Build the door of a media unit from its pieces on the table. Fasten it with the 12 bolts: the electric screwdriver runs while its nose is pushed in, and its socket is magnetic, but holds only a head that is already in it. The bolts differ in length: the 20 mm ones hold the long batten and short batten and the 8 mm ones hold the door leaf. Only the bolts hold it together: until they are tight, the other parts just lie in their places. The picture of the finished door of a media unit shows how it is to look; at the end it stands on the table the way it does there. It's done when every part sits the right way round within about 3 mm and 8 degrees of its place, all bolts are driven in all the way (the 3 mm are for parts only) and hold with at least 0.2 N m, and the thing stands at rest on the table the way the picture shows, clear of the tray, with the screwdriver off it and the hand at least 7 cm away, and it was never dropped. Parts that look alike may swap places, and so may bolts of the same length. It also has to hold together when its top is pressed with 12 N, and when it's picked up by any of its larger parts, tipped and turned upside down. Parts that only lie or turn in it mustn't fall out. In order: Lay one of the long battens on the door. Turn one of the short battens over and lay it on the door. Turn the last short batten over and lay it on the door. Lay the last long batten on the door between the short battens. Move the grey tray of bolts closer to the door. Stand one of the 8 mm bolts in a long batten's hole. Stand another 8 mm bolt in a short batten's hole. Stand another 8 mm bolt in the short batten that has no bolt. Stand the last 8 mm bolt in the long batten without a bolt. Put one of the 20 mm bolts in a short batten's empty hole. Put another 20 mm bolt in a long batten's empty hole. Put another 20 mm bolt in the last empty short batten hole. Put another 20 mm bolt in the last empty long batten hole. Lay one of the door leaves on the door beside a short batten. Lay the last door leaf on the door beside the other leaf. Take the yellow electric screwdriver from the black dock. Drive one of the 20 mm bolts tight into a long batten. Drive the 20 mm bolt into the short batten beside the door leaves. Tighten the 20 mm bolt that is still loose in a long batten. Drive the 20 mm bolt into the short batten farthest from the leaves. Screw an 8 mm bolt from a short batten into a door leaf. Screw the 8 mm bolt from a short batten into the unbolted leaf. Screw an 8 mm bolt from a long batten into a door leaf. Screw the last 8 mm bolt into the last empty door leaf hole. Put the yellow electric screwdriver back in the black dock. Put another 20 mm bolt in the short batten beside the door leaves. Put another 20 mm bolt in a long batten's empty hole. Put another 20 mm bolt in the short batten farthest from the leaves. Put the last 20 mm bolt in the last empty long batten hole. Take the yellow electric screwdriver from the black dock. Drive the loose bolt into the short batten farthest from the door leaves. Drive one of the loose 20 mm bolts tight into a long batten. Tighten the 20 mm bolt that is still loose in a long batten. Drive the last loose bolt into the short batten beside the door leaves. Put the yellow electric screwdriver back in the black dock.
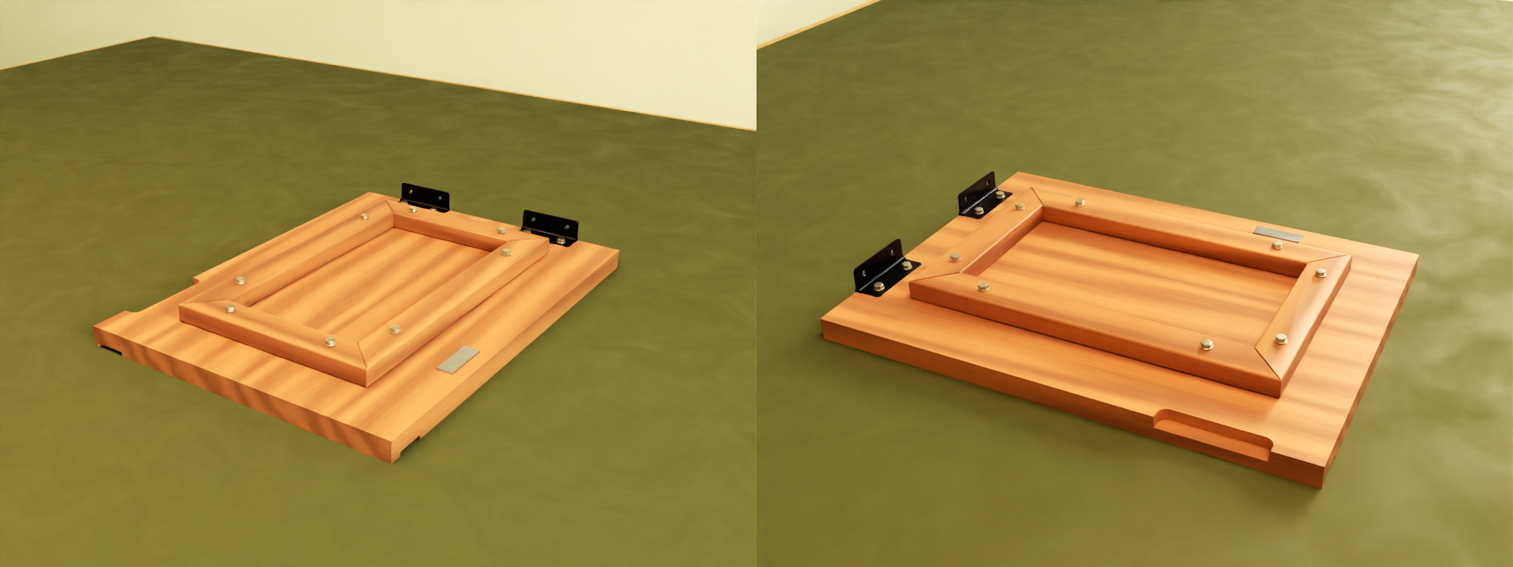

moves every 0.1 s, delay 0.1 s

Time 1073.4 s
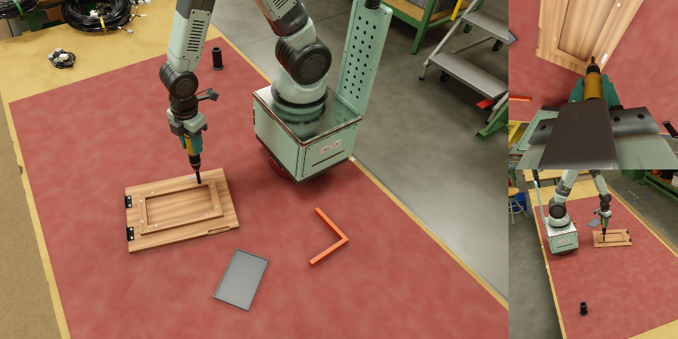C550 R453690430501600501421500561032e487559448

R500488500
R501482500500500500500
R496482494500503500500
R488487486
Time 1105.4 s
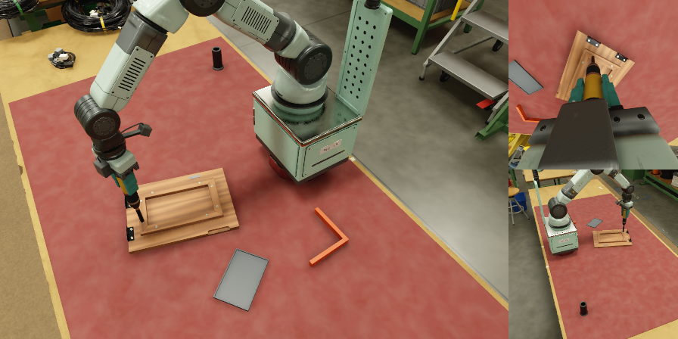C550 R417687394500600500420500561032e469578431

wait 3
R501503500
hold
R500504500
hold
hold
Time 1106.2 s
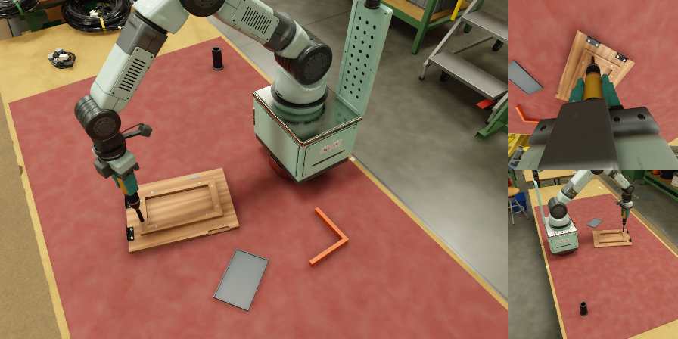C550 R417687394500600500420500561031e469579431

R501504500
hold
R500503500
R500503500
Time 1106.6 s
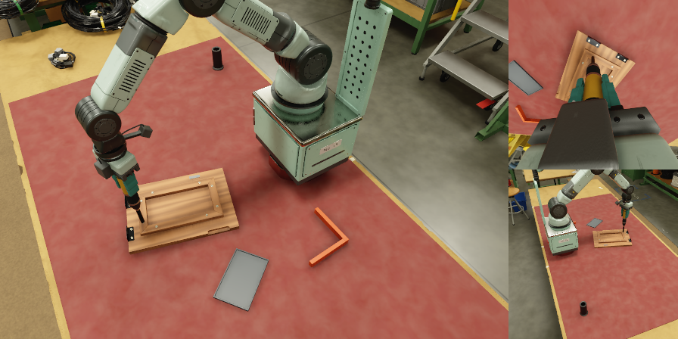C550 R417688394500600500420500561032e469579431

R500504500
hold
hold
hold
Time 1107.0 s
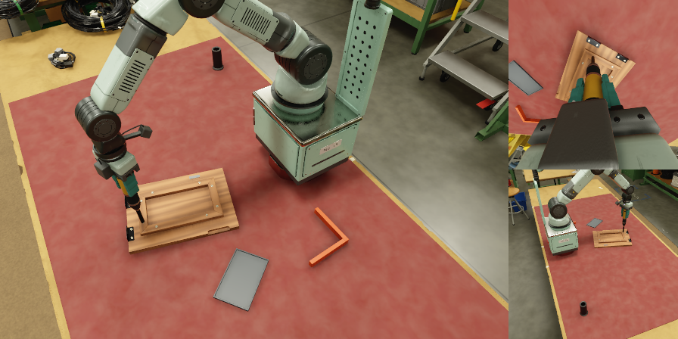C550 R417688394500600500420500561032e468579431

R500504501
hold
hold
hold
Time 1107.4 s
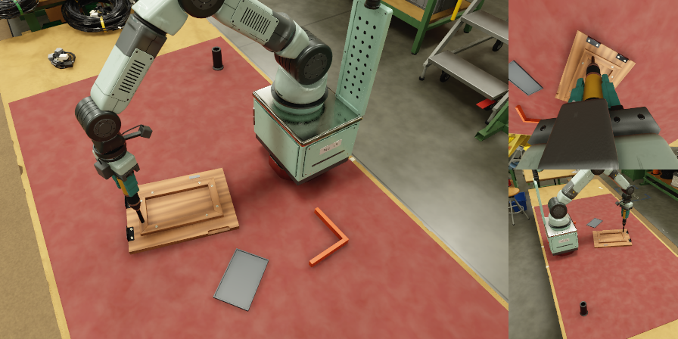C550 R417688394500600500420500561032e468579431

R501504500
hold
hold
hold
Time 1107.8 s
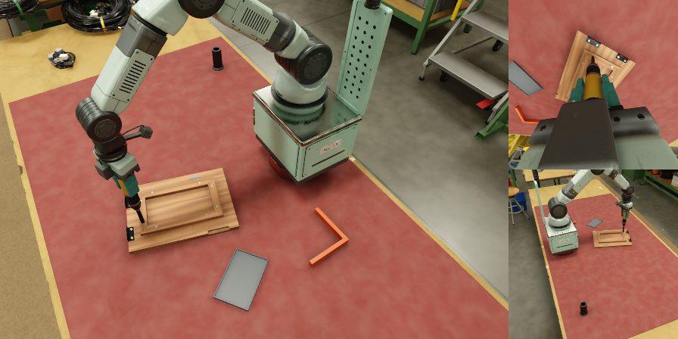C550 R417689394500600500420500561032e468579431

hold
hold
hold
hold
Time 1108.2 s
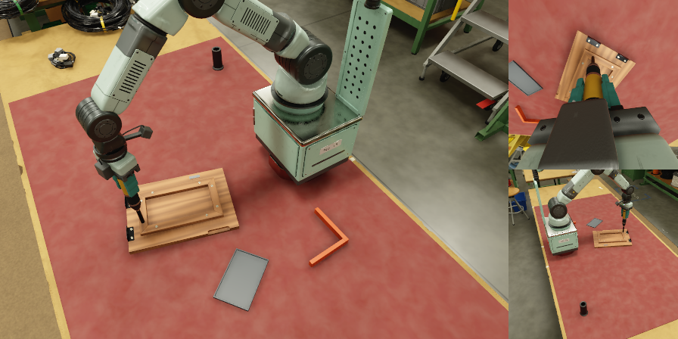C550 R417689394500600500420500561032e468579431

hold
hold
hold
hold
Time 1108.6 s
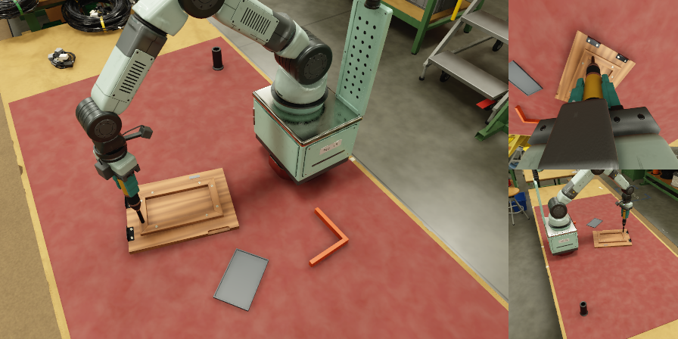C550 R417689394500600500420500561032e468579431

hold
R500504500
hold
hold
